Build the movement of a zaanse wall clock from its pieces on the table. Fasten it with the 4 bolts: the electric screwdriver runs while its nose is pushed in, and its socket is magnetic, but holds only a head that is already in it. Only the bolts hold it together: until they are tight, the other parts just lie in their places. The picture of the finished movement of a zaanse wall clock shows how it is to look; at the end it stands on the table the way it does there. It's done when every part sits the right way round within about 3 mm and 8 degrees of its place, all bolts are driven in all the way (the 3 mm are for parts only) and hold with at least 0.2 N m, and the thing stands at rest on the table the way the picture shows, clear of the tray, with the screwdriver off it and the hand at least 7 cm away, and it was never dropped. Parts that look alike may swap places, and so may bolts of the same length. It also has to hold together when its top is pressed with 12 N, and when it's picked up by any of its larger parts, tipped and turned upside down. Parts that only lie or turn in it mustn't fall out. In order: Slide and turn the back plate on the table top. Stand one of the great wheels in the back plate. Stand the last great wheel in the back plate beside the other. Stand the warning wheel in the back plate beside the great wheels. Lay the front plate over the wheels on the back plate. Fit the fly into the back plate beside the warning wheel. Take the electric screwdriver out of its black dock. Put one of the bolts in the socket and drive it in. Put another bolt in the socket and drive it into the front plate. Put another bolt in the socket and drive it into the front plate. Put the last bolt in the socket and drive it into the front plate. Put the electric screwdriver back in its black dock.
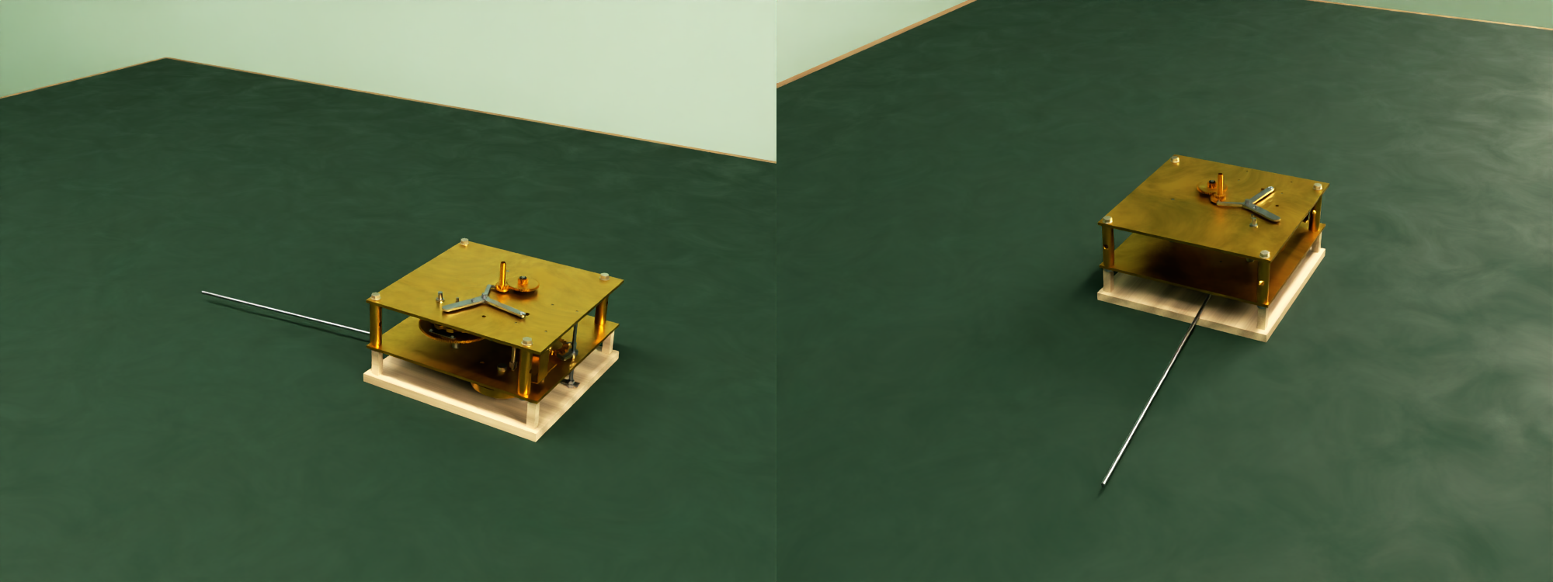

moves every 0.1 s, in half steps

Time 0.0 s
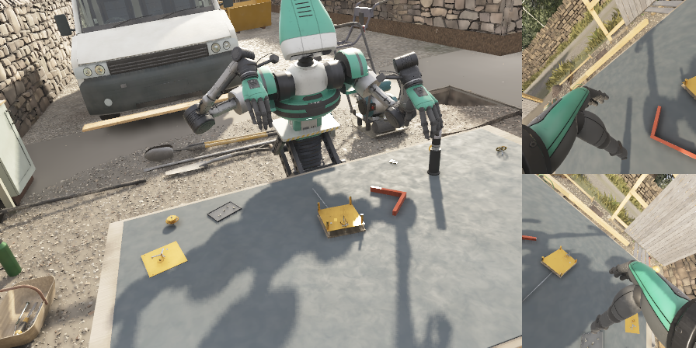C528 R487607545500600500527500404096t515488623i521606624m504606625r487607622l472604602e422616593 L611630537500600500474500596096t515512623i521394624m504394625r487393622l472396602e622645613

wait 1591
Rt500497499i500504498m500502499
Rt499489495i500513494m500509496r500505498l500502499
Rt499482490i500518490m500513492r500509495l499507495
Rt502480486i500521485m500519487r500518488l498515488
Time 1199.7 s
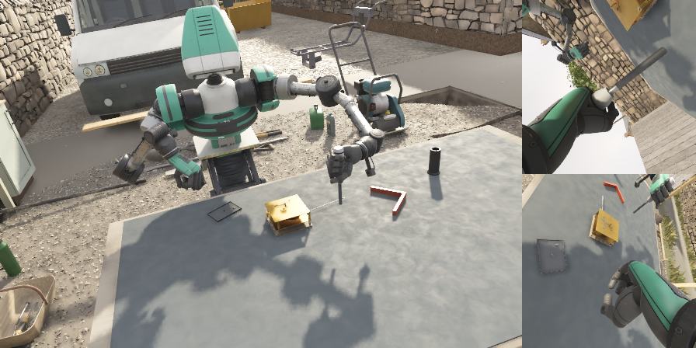C528 R419652518479597486597520489003t517534606i518560608m507543574r490540566l479539559e351647566 L537639488475502403596494474000t535435602i520462568m506463568r491468564l478469561e551609604

R532512519498464510500e508482484
R530512520498462510500 Lm499493489
R530514520498462508500
R530512520498462508500
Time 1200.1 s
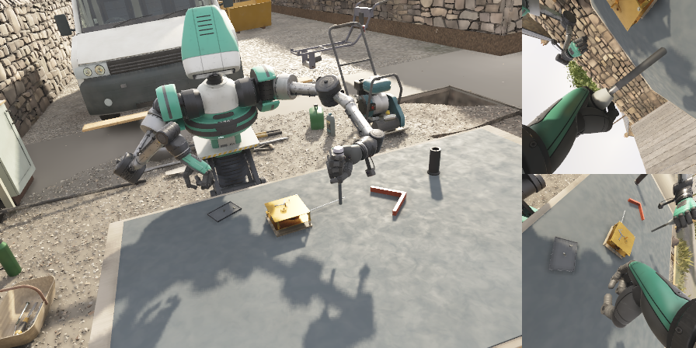C528 R425655521477595479595526515003t517534606i518560608m507543574r490540566l479539559e353645562 L537639488475502403596494474000t535435602i520462568m505463568r491468564l478469561e551609604

R530512520498462508500e510484484
R530512522496462509500 Li500494488
R528512521496462507500
R528512521498462508500e514486485 Lr498490491
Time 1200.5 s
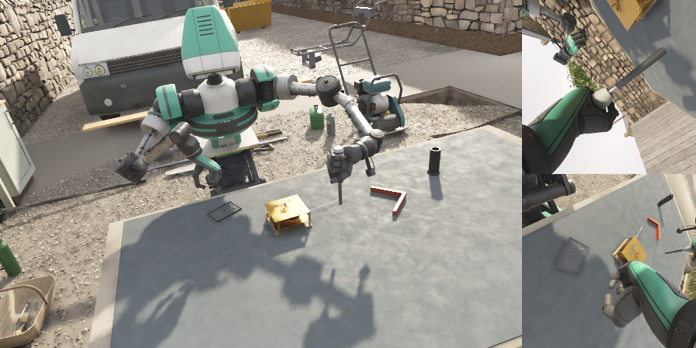C528 R431657525478593470586533539003t517534606i518560608m507543574r490540566l479539559e357643559 L537639488475502403596494474000t535435602i520462568m505463568r491468564l478469561e551609604

R526512521498462508500e508476484
R523512522498462508500
R523512524498462508500
R521512522500462508500e518488488 Li501494488
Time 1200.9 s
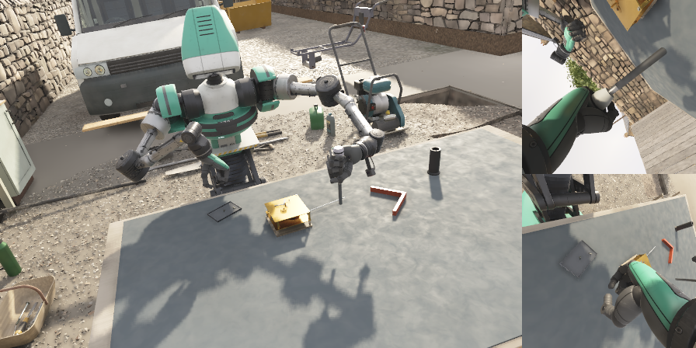C528 R436660529481591463570539560003t517534606i518560608m507543574r490540566l479539559e360640557 L537639488475502403596494474000t535435602i520462568m505463568r490468564l478469561e551609604

R521512522500462508500e512480485 Lt499496498
R519512521500462508500 Lr499490491
R519514523500462508500e516484487 Lm500493489
R517512523500462508500e513478489
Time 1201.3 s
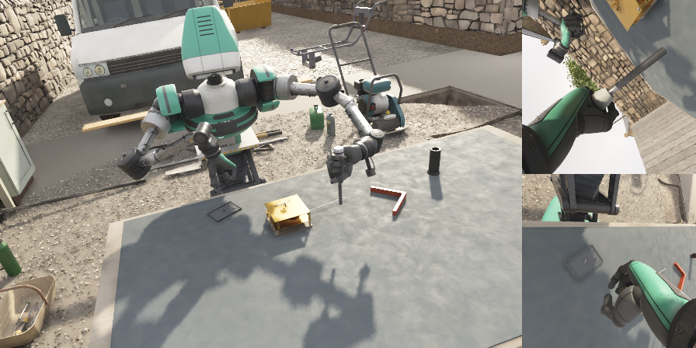C528 R441663533487590459549542576003t517534606i518560608m507543574r490540566l479539559e363637554 L537639487475502403596494474000t535435602i520462568m505463568r491468564l478469561e551609604

R515512522500462506500
R513512524500462506500e515484489 Li502494488
R513512522500462508500e516480487 Lt499496497r499490491
R514514520502462509500e518480486
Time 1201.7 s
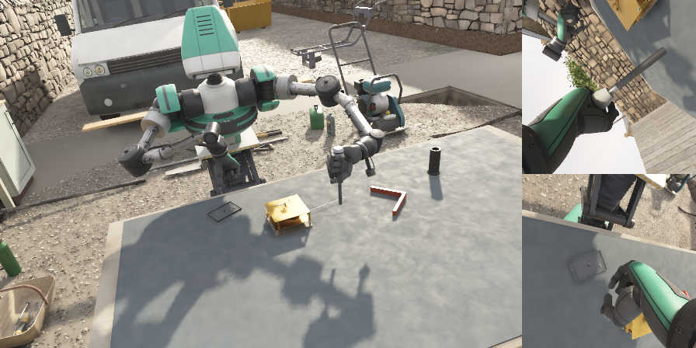C528 R444666538493589456524544586003t517534606i518560608m507543574r490540566l479539559e366633552 L537639488474502403596494474000t535435602i520462568m505463568r491468564l478469561e550609604

R511516521502462509500e518478488
R509516521502464509500 Lm501493489
R509514521502462509500e519480490
R507516520504462509500e519474488
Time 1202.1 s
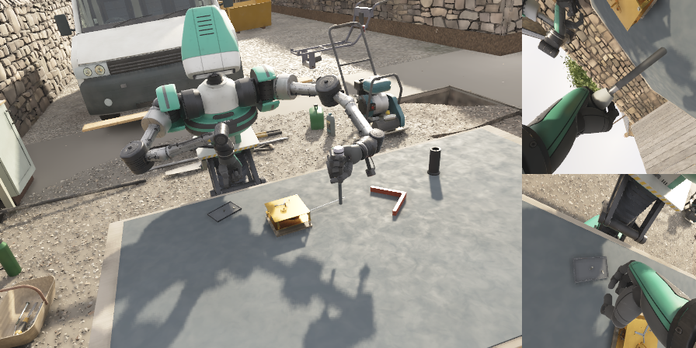C528 R446669542499590456497544590003t517534606i518560608m507543574r490540566l479539559e370629549 L537639488475502403596494474000t535435602i520462568m506463568r491468564l478469561e551609604

R506516518503462511500e519470488 Li501494489
R504516517505464512500e521470491 Lr499490491
R502516517505462512500 Lm500493489
R499516518506462510500e520478493
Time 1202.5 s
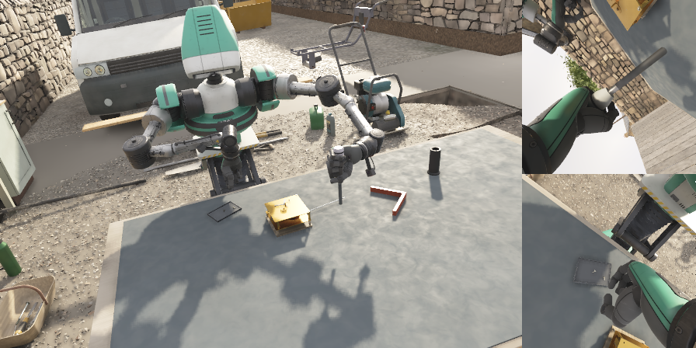C528 R447673545503591459470540587003t517534606i518560608m507543574r490540566l479539559e374624547 L537639488475502403596494474000t535435602i520462568m506463568r491468564l478469561e550609603

R498518518507464512500e518476492
R498514516507464512500e523468491 Lt499495497m499493489
R496514516507464512500e522472493
R492514515509464513500e522470493
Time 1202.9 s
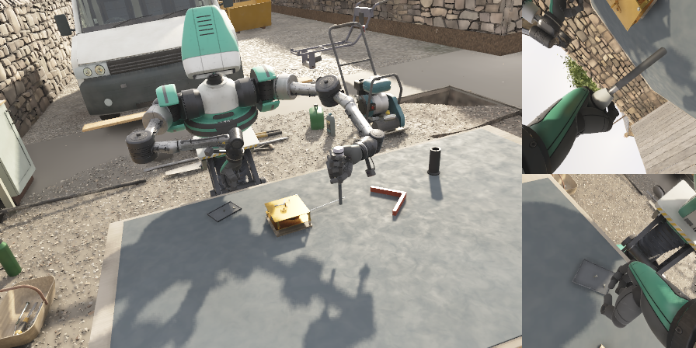C528 R446676549505594465446532578003t517534606i518560608m507543574r490540566l479539559e378618546 L537639488475502403596494474000t535435602i520462568m505463568r491468564l478469561e551609604

R488516514509464515500e524472496 Li500494488
R486518513511464515500e526470496
R486518513511466515500e525472498
R485516511513466516500e525474498
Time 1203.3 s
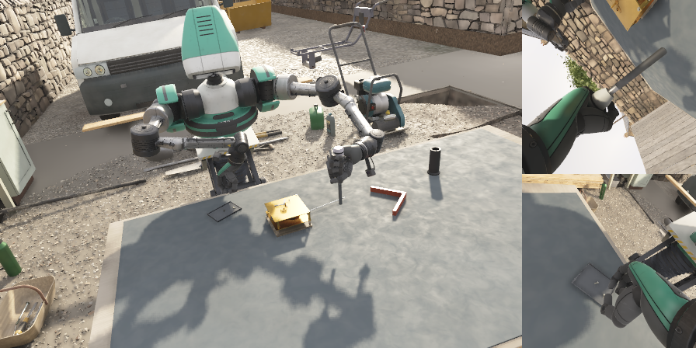C528 R444680552503596473425520563003t517534606i518560608m507543574r490540566l479539559e383612545 L537639488475502403596494474000t535435602i520462568m505463568r491468564l478469561e551609604

R482512508513466516500e525472500 Lt499496497
R480514507512468518500e527472501
R479514503512470518500e527476501
R479518503512472518500 Li501494488
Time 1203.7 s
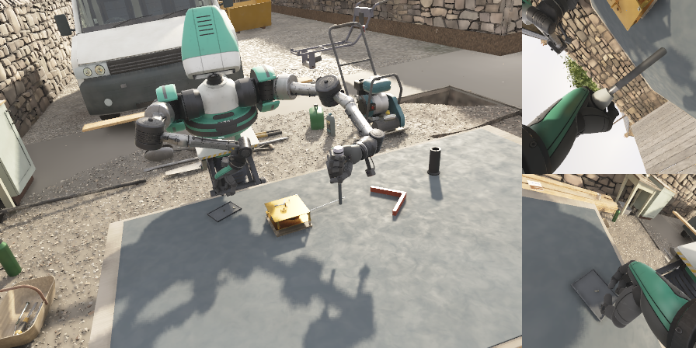C528 R439683553496598482411505545003t517534606i518560608m507543574r490540566l479539559e388607545 L537639488474502403596494474000t535434601i520462568m505463568r491468564l478469561e551609604

R482522499511478513500 Lm500493489
R484526498508482510500
R486528498504488507500 Lt499496498
R490524499503494505500
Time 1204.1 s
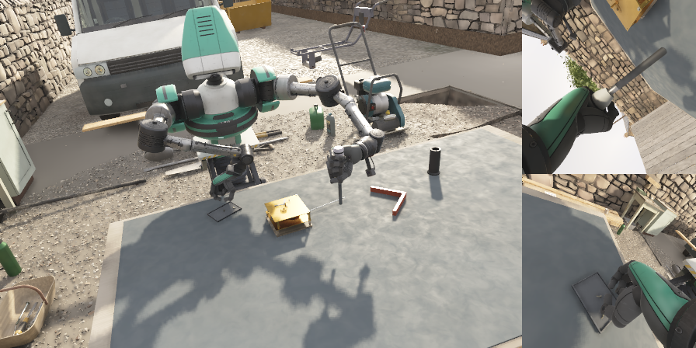C528 R436689553491599486406497535003t517534606i518560608m507543574r490540566l479539559e390609545 L537639488475502403596494474000t535435602i520462568m505463568r491468564l478469561e551609604

R496518499
R498514500
hold
hold
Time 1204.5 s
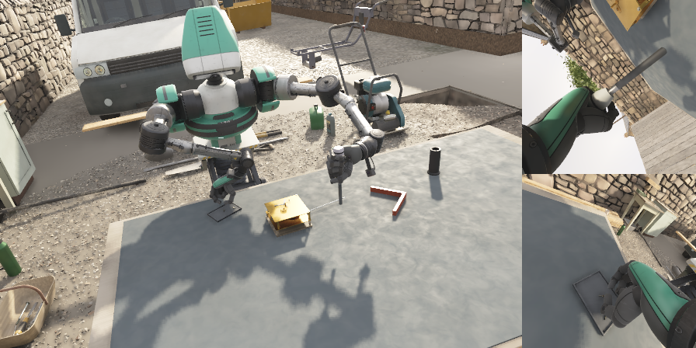C528 R436691552491599487406496535003t517534606i518560608m507543574r490540566l479539559e391611545 L537639488475502403596494474000t535435602i520462568m505463568r491468564l478469561e551609604

hold
Li502494488
hold
Lm501493489
hold
Lt498496498
hold
Li501494488l499489487
Lm500493489
hold
hold
Lm499493489
hold
Lt498496497
Li500494488
hold
Lt499496497
hold
hold
hold
Li501494488
hold
hold
Lt499496498m500493489
hold
hold
hold
hold
Li502494488
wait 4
Lm501493489
hold
Li501494489
hold
hold
R500504502 Lm500493489
R500510502500504500500e504500501
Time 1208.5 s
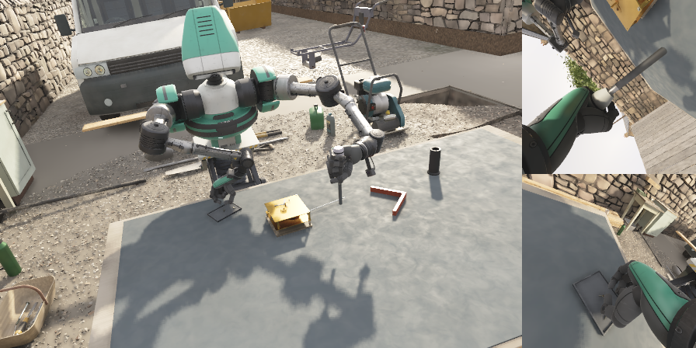C528 R436692553491599487406496535003t517534606i518560608m507543574r490540566l479539559e391611545 L537639488475502403596494474000t535435602i520462568m506463568r491468564l478469561e551609604

R500518500500508500500
R501526496500510500500 Lm499493489
R499530496500510500500
R497526497 Li500494488
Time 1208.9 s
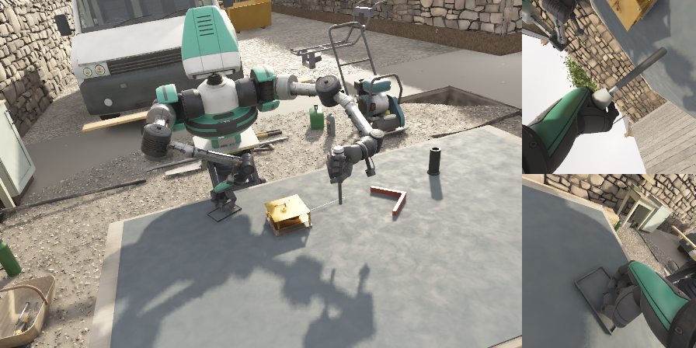C528 R436697552490599487409496541003t517534606i518560608m507543574r490540566l479539559e392614546 L537639488474502403596494474000t535435602i520462568m505463568r491468564l478469561e551609604

R496520499500504498500
R498514500
R500510500
hold
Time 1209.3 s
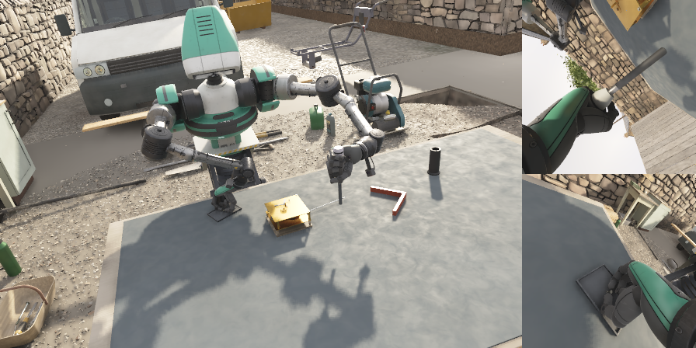C528 R436700552490599488409496542002t518534606i518560608m507543574r490540566l479539559e392616546 L537639488475502403596494474000t535435602i520462568m505463568r491468564l478469561e551609604

hold
R500502502
Li501494488
hold
Rt499499501
Rt499498502 Lm500493489
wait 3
Rt499499501i500499500
Rt499500501i500498500
Rt500501500i501498499r500500499 Li502494488
Rt500504499i501496498m500500498r500500497l500501498
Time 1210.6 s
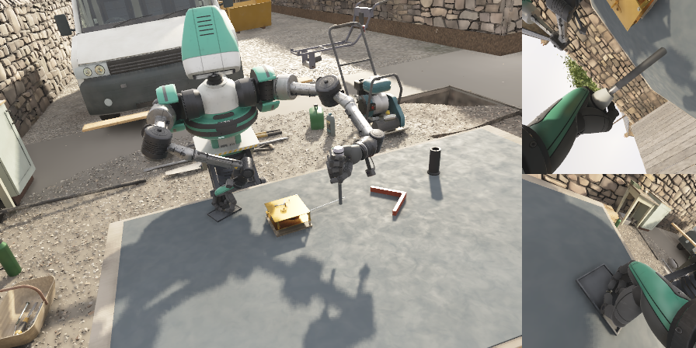C528 R436700552491599488409497542001t518535606i518559608m507543574r490540566l479539559e392616546 L537639488475502403596494474000t535435602i520462568m505463568r491468564l478469561e551609604

Rt500505498i501495498m500500497l501500497 Ll500489487
Rm500500497r500500497l501500497
R500498500t500503499m500500497r500500497l501501497
Rt500502500i500498500m500500497r500500497l500500497 Lm501493489
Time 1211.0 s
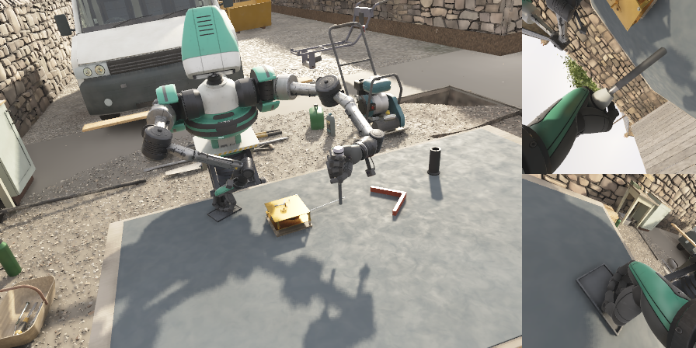C528 R436700552490599488409496542000t518540604i519554606m507543570r490540562l479539556e392616546 L537639488474502403596494474000t535435602i520462568m505463568r491468564l478469561e551609604

Rt500502500m500500497r500500497l500500498
Rt500503499i500498499m500500497r500500497l500500498 Li501494488
Ri500497499m500500497l500501498
Rt500501500i500499500m500500497r500501497l500501498 Lm500493489
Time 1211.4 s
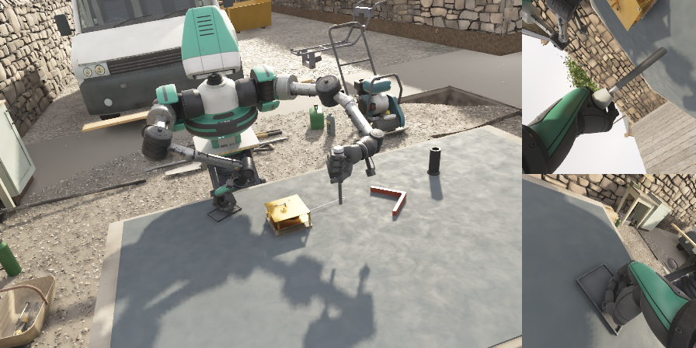C528 R436700552490599488409496542000t518540604i519554606m507543566r491540559l479540553e392616546 L537639488475502403596494474000t535435602i520462568m506463568r491468564l479469561e551609604

Rt500498501i500501501m500501499r500501499l500501500
R498500501t500499500i500501500m500500501r500500501l500500501 Ll499490487
R498502501498500500500t500499501i500501501m499500510r499499509l500499508 Lm499493489
Rt500502500i500498500m499500508r499500507l500499506
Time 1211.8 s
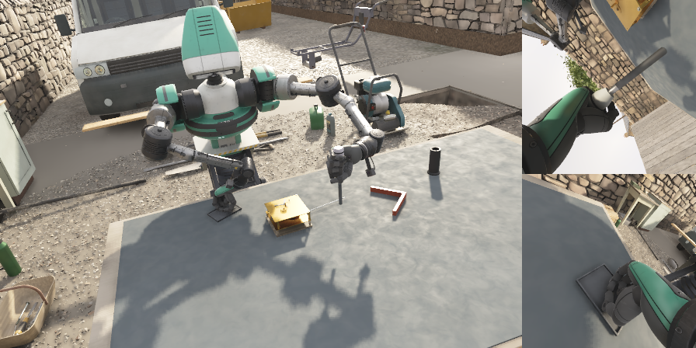C528 R436700552491599487409497542000t518539605i519555607m507543568r490540560l479540555e392616546 L537639488475502403596494474000t535435602i520462568m506463568r491468564l478469561e551609604

Rt500504499i500496499m500501502r500501502l500500502 Li500494489
Rm500500497r500500497l501500497
Ri501496498m500500497r500500497l501501497
Rt501504498m500500497r500500497l501501498
